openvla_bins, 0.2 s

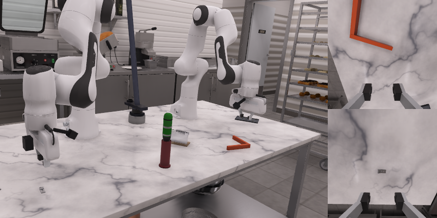R -374 157 867, -6 97 25, 64 23 -73, 42. L 427 37 1461, -7 97 24, -64 -23 74, 36. Camera 1257, 6 -97 -25

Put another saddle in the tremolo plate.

124 155 133 128 130 129 133 128 128 128 128 128 128 114
